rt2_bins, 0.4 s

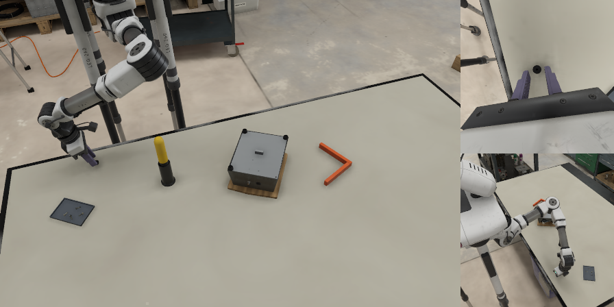R 519 -205 28, -2 26 -97, 100 8 0, 30. Base. Camera 1526 21 954, -67 18 -72, 30 95 -4

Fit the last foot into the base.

0 128 128 120 128 128 128 185 128 128 128
